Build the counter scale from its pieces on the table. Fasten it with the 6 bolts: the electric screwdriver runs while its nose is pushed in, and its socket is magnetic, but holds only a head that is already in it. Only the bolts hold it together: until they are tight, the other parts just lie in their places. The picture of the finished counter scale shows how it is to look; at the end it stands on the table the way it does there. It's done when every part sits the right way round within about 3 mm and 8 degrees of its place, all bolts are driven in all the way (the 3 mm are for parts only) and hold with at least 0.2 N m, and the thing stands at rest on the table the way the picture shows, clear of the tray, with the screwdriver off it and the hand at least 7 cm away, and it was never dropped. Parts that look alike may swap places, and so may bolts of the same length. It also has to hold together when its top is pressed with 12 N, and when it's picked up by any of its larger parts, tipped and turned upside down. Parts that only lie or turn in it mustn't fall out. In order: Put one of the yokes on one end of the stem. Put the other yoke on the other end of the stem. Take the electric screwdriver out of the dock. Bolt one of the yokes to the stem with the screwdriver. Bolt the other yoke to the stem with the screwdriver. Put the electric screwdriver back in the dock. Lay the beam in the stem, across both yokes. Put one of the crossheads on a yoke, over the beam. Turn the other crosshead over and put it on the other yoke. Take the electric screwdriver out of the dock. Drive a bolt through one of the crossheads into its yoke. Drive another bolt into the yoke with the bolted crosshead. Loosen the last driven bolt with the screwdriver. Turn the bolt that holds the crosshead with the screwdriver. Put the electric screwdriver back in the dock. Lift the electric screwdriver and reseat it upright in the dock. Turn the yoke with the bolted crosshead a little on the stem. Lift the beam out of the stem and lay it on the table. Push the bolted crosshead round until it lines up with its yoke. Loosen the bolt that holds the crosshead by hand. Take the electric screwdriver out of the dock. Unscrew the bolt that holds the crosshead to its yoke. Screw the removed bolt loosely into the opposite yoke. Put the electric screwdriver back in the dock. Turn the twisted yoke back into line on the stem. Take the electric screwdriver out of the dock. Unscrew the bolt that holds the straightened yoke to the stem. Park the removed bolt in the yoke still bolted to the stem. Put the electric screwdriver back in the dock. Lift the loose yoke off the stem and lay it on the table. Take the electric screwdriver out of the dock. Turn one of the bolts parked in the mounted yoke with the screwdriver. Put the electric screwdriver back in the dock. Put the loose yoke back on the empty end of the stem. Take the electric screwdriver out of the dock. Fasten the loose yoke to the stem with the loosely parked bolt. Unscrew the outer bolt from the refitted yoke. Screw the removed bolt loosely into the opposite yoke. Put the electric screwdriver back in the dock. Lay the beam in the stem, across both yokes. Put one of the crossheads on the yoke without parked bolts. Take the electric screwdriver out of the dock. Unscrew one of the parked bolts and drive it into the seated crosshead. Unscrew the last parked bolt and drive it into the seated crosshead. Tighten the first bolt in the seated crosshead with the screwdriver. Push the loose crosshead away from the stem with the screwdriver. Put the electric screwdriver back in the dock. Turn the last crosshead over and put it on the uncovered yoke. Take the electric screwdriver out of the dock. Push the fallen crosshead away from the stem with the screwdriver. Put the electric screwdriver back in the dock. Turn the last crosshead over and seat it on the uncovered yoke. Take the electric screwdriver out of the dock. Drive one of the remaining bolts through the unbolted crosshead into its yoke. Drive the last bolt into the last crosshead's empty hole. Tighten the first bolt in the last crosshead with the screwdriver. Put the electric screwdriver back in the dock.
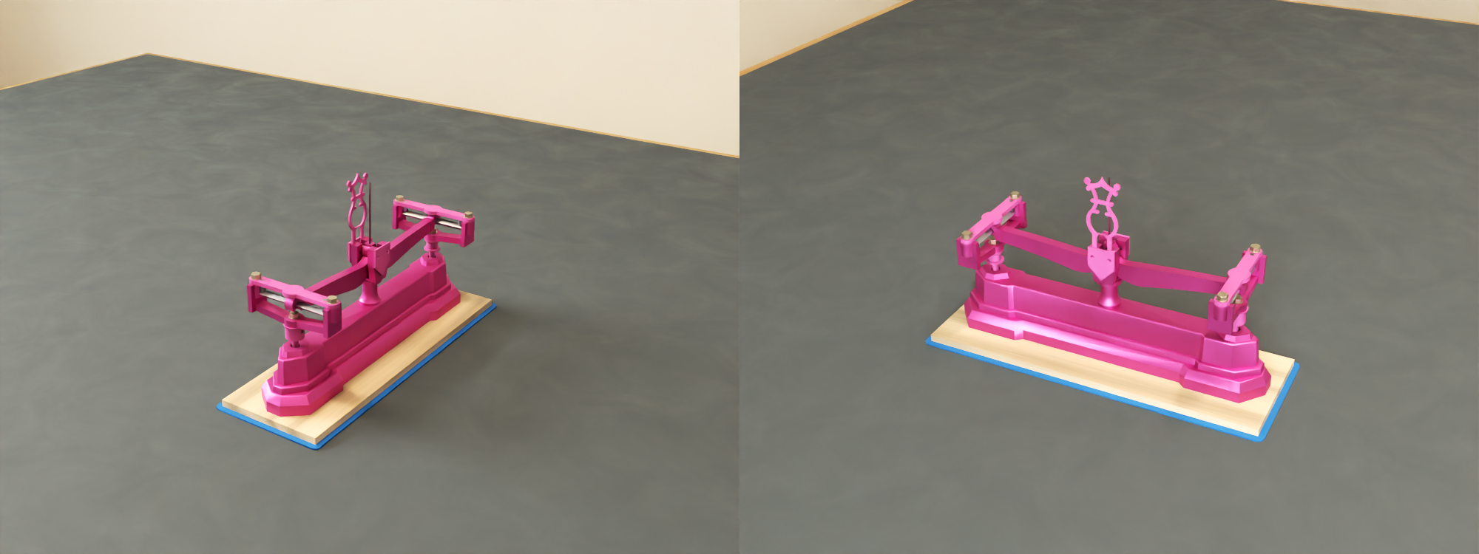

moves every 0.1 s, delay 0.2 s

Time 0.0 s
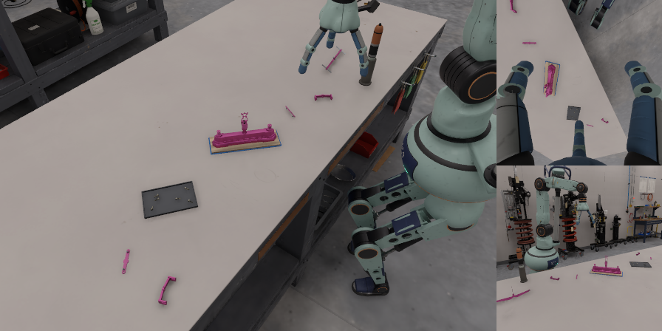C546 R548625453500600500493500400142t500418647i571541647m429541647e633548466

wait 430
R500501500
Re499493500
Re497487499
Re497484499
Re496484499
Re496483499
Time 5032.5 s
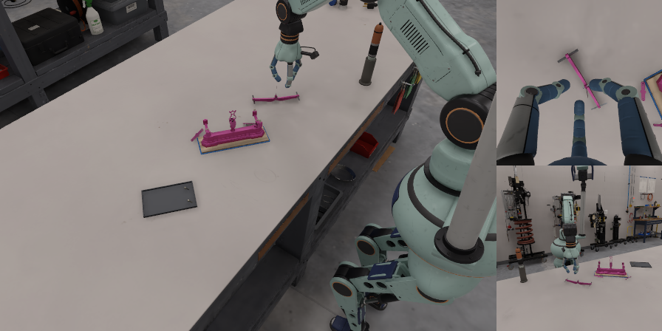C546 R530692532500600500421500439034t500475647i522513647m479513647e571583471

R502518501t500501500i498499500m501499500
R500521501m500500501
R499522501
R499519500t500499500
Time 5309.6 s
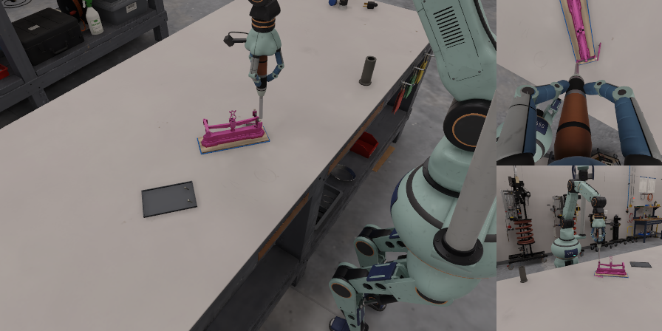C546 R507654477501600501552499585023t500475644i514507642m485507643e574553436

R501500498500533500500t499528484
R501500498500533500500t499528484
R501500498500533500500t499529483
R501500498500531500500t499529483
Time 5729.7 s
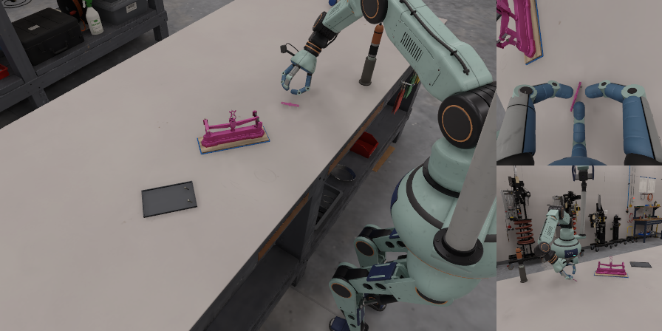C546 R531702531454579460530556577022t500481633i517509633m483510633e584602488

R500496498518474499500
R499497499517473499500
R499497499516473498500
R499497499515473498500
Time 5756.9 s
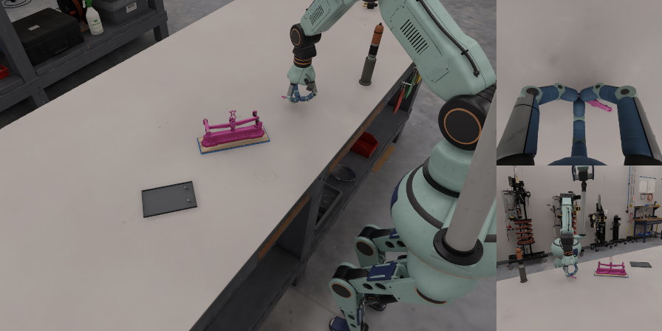C546 R541707523501600499404501529005t500489631i509505631m490505631e572582471

R488484476499515499500
R484481469499520499500
R482479464499523498500
R481481461498525498500
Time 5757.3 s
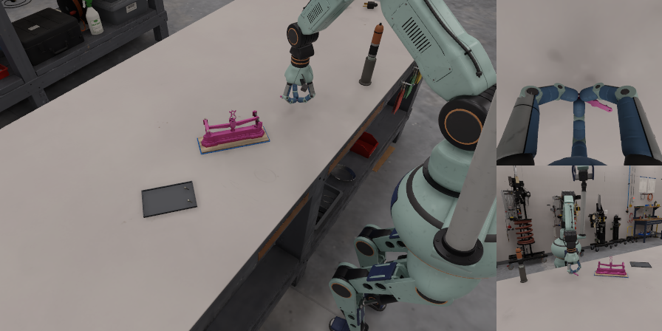C546 R537702514501600499411502546005t500489631i509505631m490505631e570575464

R480483460498526498500
R480487460499526497500i497500498
R480490461499525497500
R481492464499524497500
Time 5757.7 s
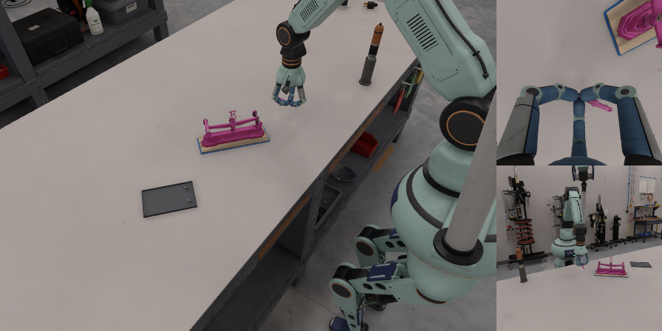C546 R530695499503600497432505573005t500489631i509505631m490505631e568570457

R484493469500521497500
R488496478500515498500
R492498486500510499500
R496499493
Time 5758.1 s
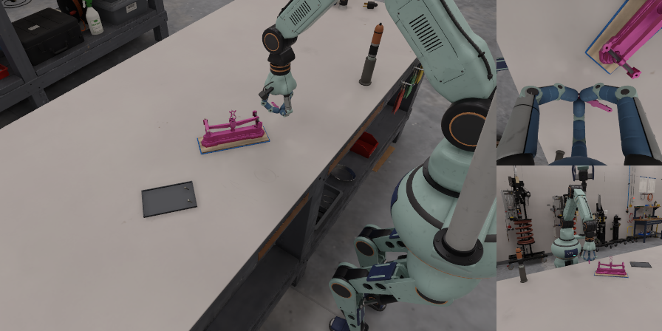C546 R521691482507600495464507593005t500489631i509505631m490505631e565566447

hold
R499500500499500500500
hold
R500500500
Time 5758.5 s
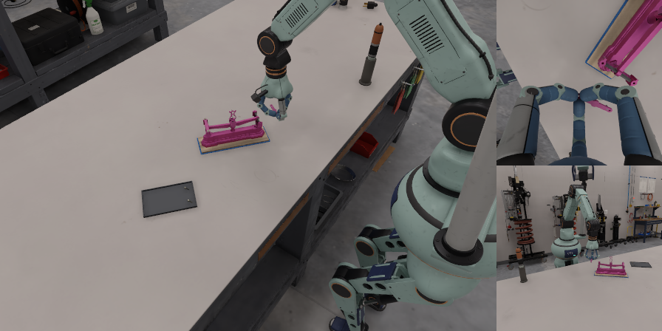C546 R520690479508600495470507595005t500489631i509505631m490505631e564566447

hold
hold
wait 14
Rm503500498
hold
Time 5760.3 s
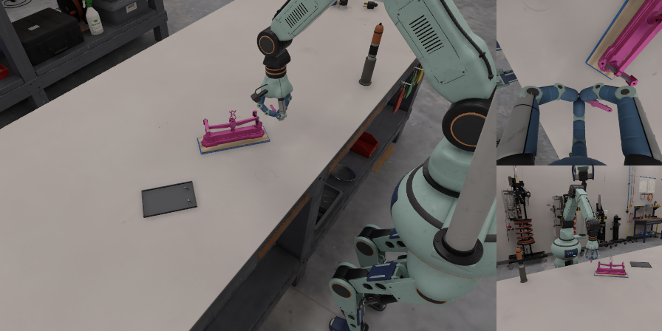C546 R520690479508600494470508595005t500489631i509505631m490505631e564566447

hold
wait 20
R498500500
R493500499
R487501497499501499500
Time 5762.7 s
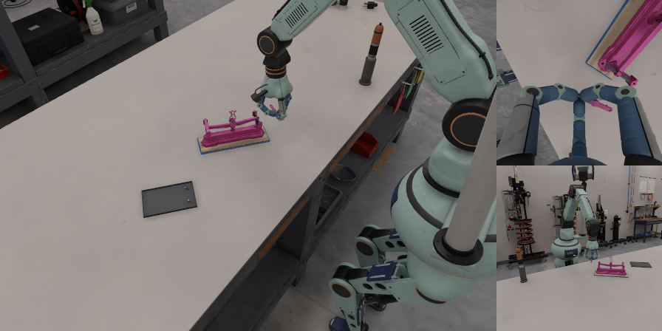C546 R519690479508600494470508595005t500489631i509505631m490506631e564566447

R481501495
R478501494499500499500
R478501493498500499500
R481503494
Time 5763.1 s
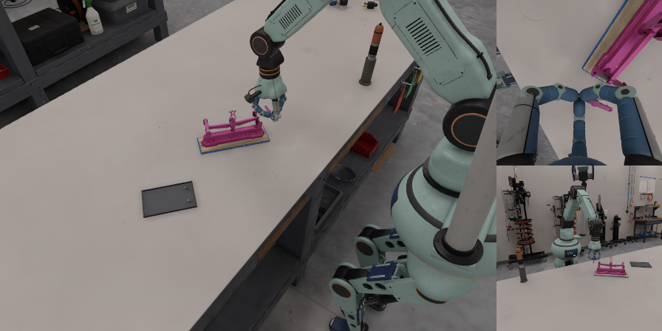C546 R513690478509599493471509595005t500489631i509505631m490506631e560570446

R488504497m502499499
R495504499
R499503501
R500502501
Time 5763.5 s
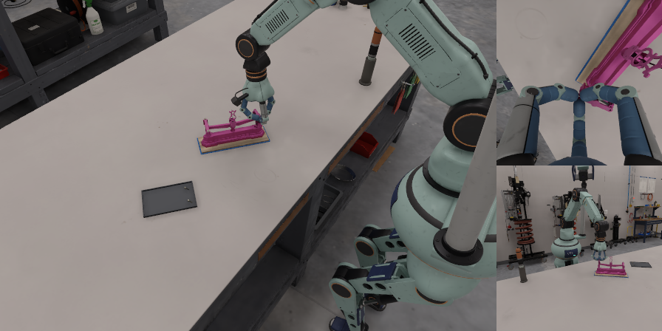C546 R506692475510599491471511595005t500489631i509505631m490506631e556573446

R499501502
R499501502
R500501502
hold
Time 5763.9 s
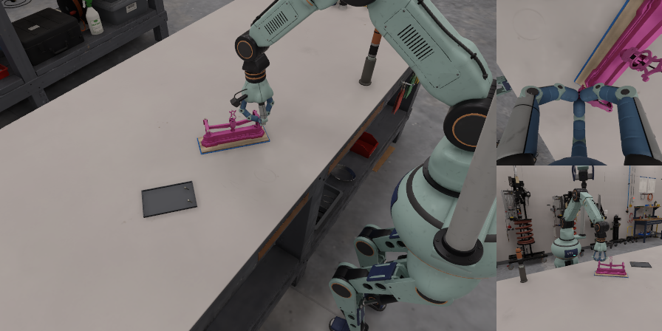C546 R506692476509599491471511595005t500489631i509505631m490506631e556574447

Rt500501499i497498499m503498498
hold
Rt500502500
Rt500502500m502499499
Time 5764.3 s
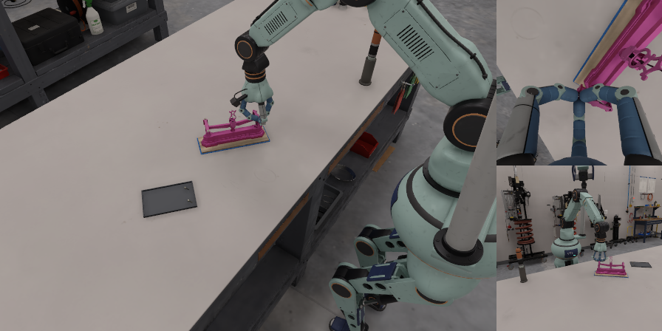C546 R506693476509599491471511595003t500490631i507504630m492505630e556574447

Ri497499498m503498498
Rt500503499i496498498m504497498
Rt500504498i495497497m505497497
Ri494497496m506496496
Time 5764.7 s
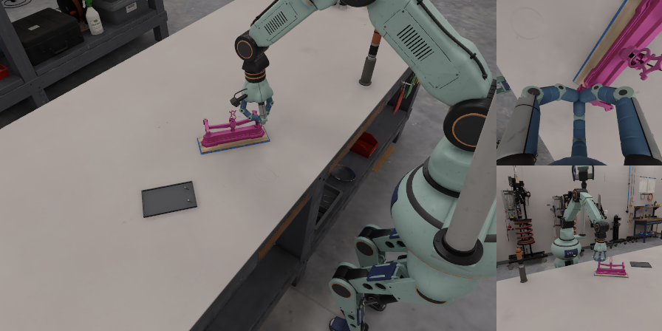C546 R506693476509599491471511595001t500491631i507504631m492504630e556574447

Rt500505497i493496495m507496495
R500501500
hold
R500501500501500500500
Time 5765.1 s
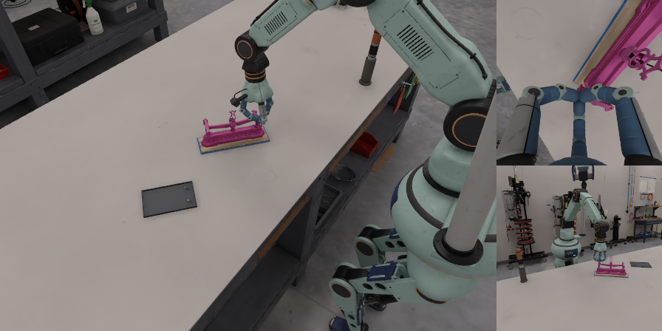C546 R506693476509599491471511595001t500491631i507504631m493504631e556574447

R501501500502500500500
R501501500502500501500i492496494
R500501500502500501500t500505496
R500501499502500501500
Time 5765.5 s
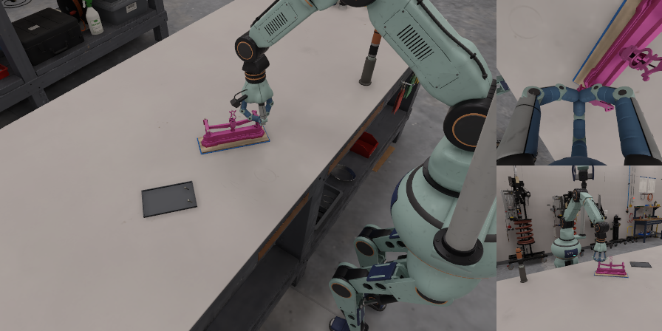C546 R506693477509599493471509595001t500491631i507504631m493504631e556573446

R501502499502500501500
R500500500500500500500
R500499500500500500500
R500499500501500500500
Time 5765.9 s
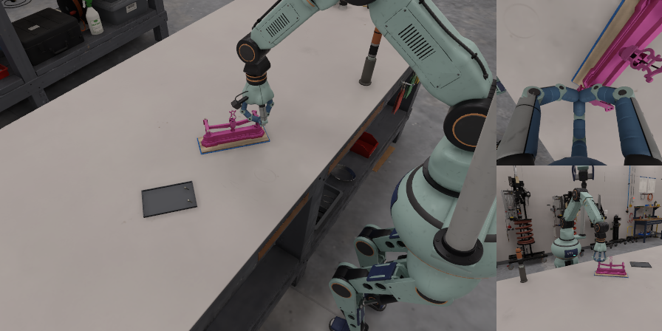C546 R506694477508600496471506596001t500491631i507504631m493504631e556573446

Ri492497494
hold
hold
hold
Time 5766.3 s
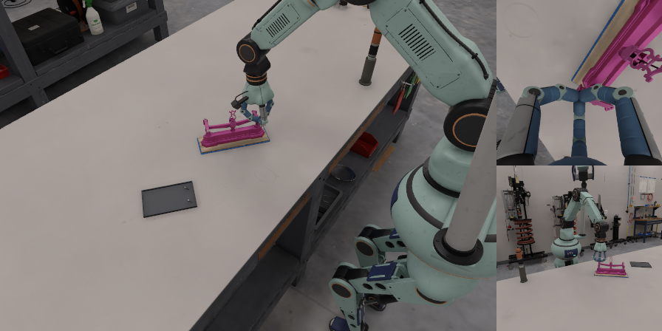C546 R506693477508600496471506596001t500491631i507504631m493505631e557573446

hold
hold
hold
R500499500
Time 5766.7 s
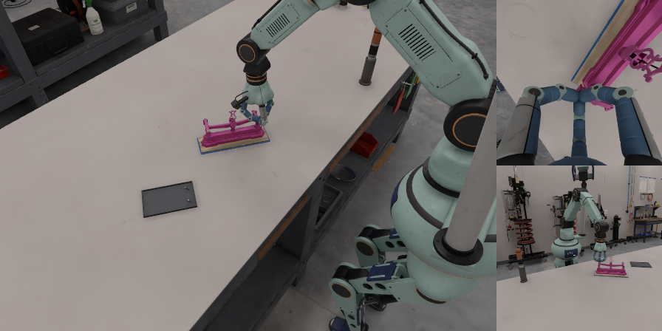C546 R506693477508600496471506596001t500491631i507504631m493505631e557573446

R499497501497500499500
R499497502496500499500
hold
R500500500
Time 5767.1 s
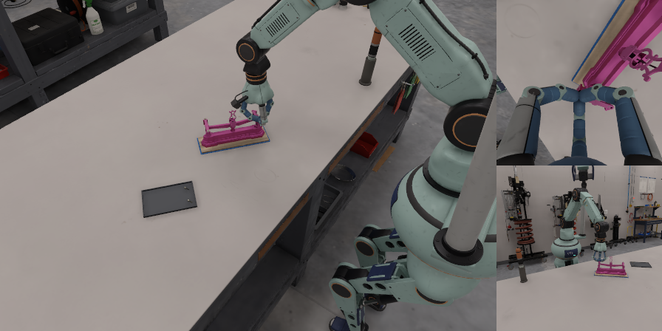C546 R506693477509599494471508595001t500491631i507504631m493504631e556573446

hold
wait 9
R500501500
R500501500501500500500i492498494
R500501500
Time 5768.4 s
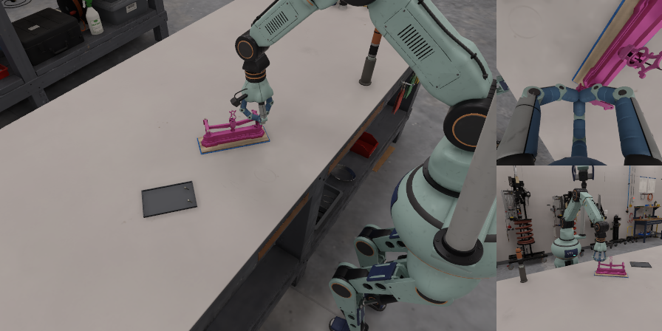C546 R506693477509599493471509595001t500491631i507504631m493504631e556574447

R501501500502500500500
R501502499502500501500
R501501499502500501500
R500501499503500501500
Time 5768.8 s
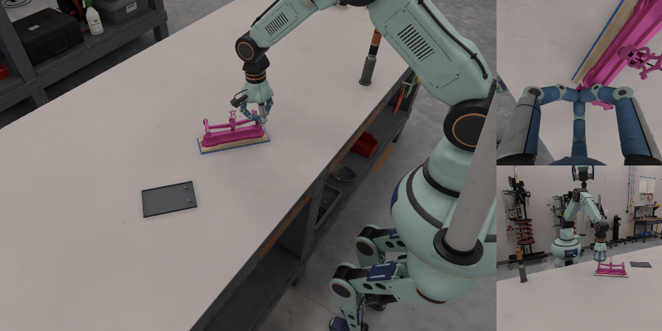C546 R506693477509599495471508595001t500491631i507504631m493505631e556573446

R500502499503500501500
R500502499503500501500
hold
R500500499502500500500t500504498i494496496
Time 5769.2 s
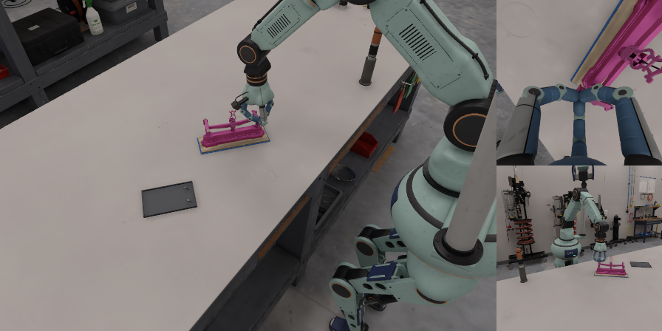C546 R506694477507600499471503596001t500491631i507504631m493504631e557572445

Rm507496496
hold
R501501499
R501500500
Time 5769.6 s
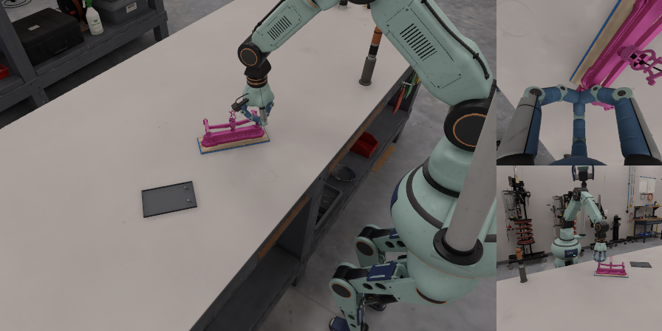C546 R506694477507600502471500596000t500493631i505504630m493504631e557572444

Rt500504498i494496496m507496495
hold
R500500499t500504498i493496496m507496495
Rt500504498
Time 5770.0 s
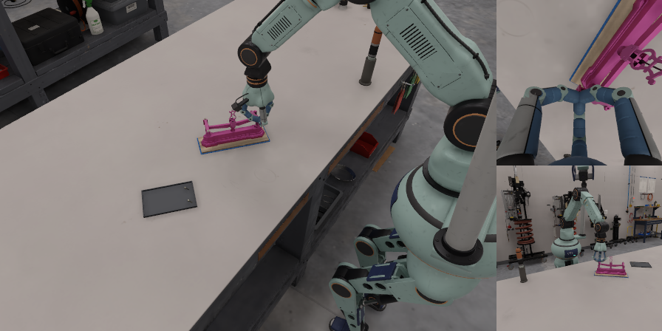C546 R506694477507600501471500596000t500494630i505503630m495503631e557572444

Rm507496495
Ri493497496
Rt500504497i493497495m508496494
hold
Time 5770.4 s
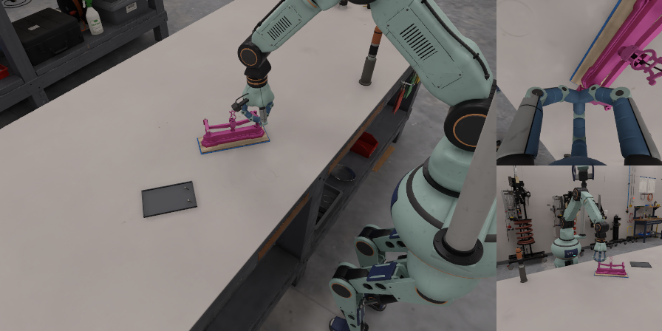C546 R506694477507600501471501596000t500495631i504502630m495503631e557572444

R501500499t500502498i496498497m504498497
Rt500500499i499500500m501500500
Rt500498500i502501500m498501500
Rt500495500i504502500m496502500
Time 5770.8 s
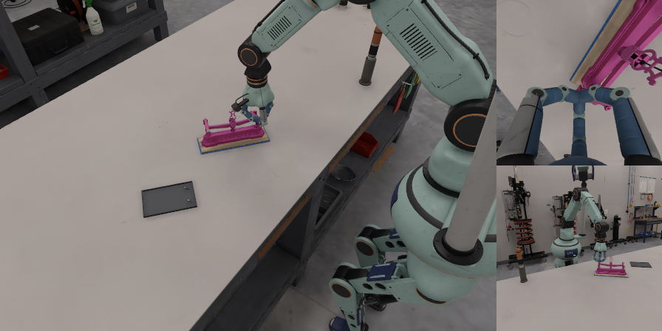C546 R506694476507600501471501596000t500495631i504501630m495503631e557571444

Rt500491501i508505501m492505501
Ri507505501m491506501
Rt500494502i506504502m492505502
Rm495504501
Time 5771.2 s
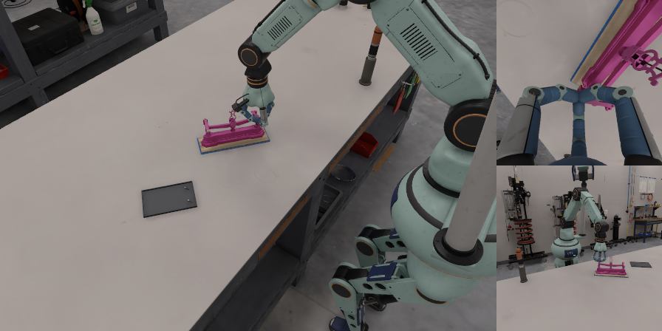C546 R506694476507600501471501596007t500488631i509504631m490506632e557571444

Rt500493500i507504501m491506500
Rt500494500m495503500
Rm498501500
hold
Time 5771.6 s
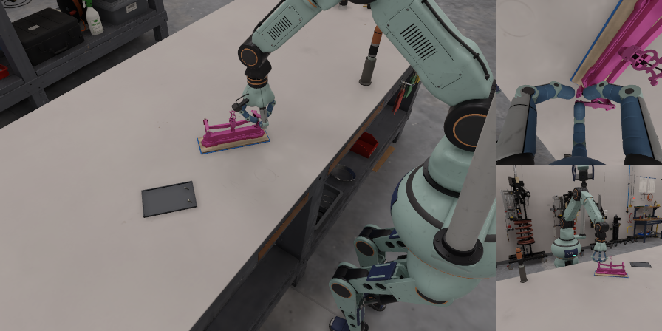C546 R506694476507600501471501596024t500481632i516509632m481512632e557571444

R500499500t500499500m501499500
R500497500
R500494500
R500490500
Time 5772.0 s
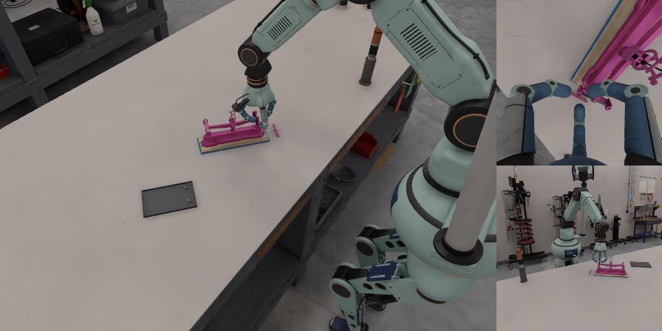C546 R506694476507600501471501596028t500478633i519510633m480512632e557571444

R501486503500500501500t500499500i501501500
R501484509500500502500
R503484515499500502500t500498500i502501500m498501500
R504485520499500503500
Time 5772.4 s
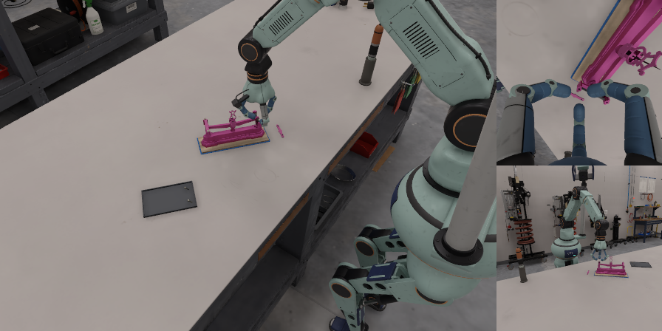C546 R506689477506600501471500596029t500478632i519511633m481511632e560568443

R504487521500500504500t500498500i502501500
R503489517500500503500i501501500
R502493511500500502500
R501497505
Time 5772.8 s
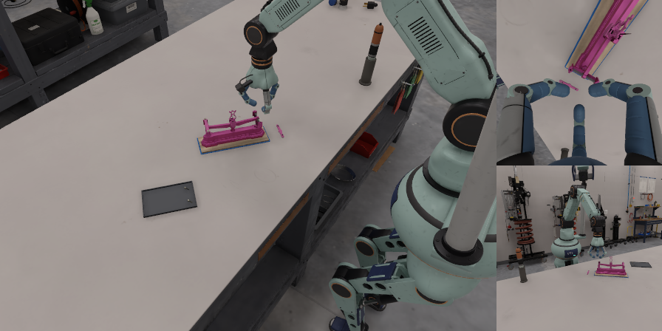C546 R508683485501600501471500596033t500476632i521512633m479512632e563566445

hold
hold
hold
hold
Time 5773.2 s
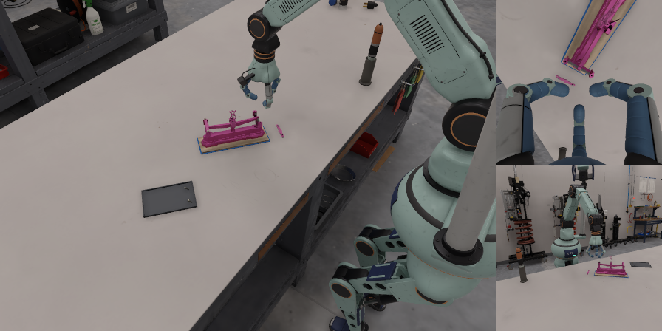C546 R508681487500600501471499596034t500475632i522512633m479512632e564566446

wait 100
Rt500501500
R503502501t500503499i496498498m503498498
R508505503t500507497i491495495m508495495
R514510504500501500500t500512494i485491490m515491491
R521515505t500513493i484490489m517491489
R526520507500501500500t500510495i488493493m512493493
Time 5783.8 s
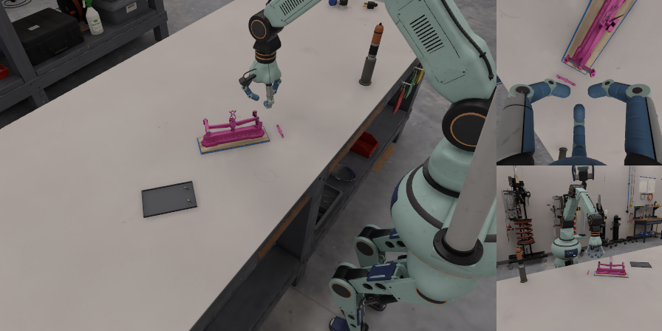C546 R510683488499600501471499596022t500480630i516509629m484509629e565565447

R528523508500502500500t500494506i509505509m491505509
R526524508
R522522506500501499500i509506507
R516517503500501499500m496503502
